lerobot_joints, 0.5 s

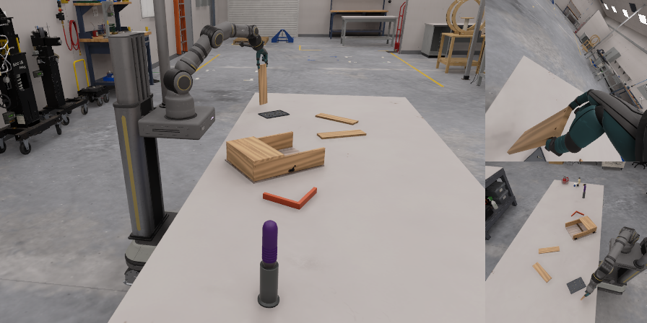R joints -49 41 21 57 -22 47 9, 365 533 251, 4 -2 -100, 50 87 0, 36, tips 14 6 105, 12 73 105, 5 38 53. Torso joints 504. Base. Camera 652 -1613 607, -17 90 -40, 98 18 -1
{"j1.pos": -48.6, "j2.pos": 41.4, "j3.pos": 20.8, "j4.pos": 56.9, "j5.pos": -21.6, "j6.pos": 47.1, "j7.pos": 8.6, "grip.pos": 45, "thumb_x.pos": 13.7, "thumb_y.pos": 6.4, "thumb_z.pos": 104.6, "index_x.pos": 12.1, "index_y.pos": 72.6, "index_z.pos": 105.2, "middle_x.pos": 5.3, "middle_y.pos": 38.2, "middle_z.pos": 52.9, "t1.pos": 503.9, "forward.pos": 0.0, "left.pos": 0.0, "turn_left.pos": 0.0}

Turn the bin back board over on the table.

{"j1.pos": -38.7, "j2.pos": 26.2, "j3.pos": 23.4, "j4.pos": 80.2, "j5.pos": -16.5, "j6.pos": 38.7, "j7.pos": 5.2, "grip.pos": 26, "thumb_x.pos": 13.7, "thumb_y.pos": 17.4, "thumb_z.pos": 103.6, "index_x.pos": 13.3, "index_y.pos": 62.0, "index_z.pos": 105.2, "middle_x.pos": 5.3, "middle_y.pos": 37.7, "middle_z.pos": 53.1, "t1.pos": 503.9, "forward.pos": 0.0, "left.pos": 0.0, "turn_left.pos": 0.0}
